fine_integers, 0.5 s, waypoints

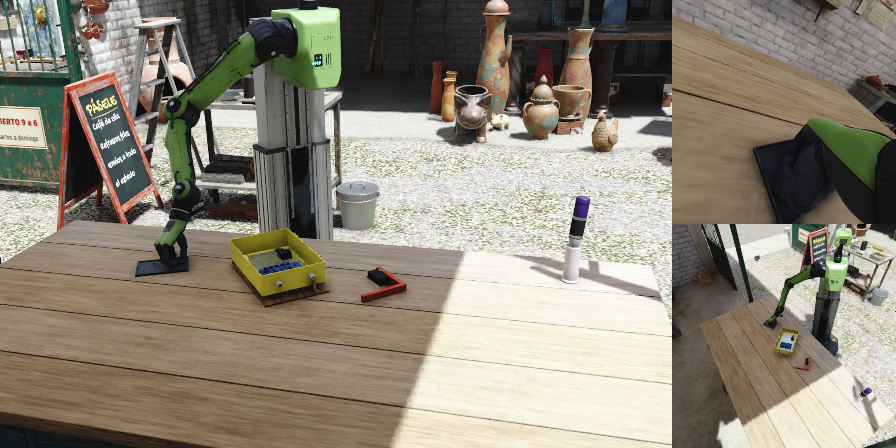R 249 -583 757, 16 4 -99, 39 -92 2, 0, tips 18 41 104, 19 54 106, 6 45 63, -10 42 56. Base. Camera 2049 -1119 1590, -80 48 -37, 52 85 -3
24937,-58285,75652,-30566,-6294,-2637,0,1797,4073,10423,1913,5401,10613,643,4458,6289,-995,4246,5632,0,0,0

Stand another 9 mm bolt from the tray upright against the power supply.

24932,-58299,75433,-30543,-6264,-2616,33,1797,4473,10323,2008,5093,10503,643,4455,6255,-991,4195,5650,-1,0,5
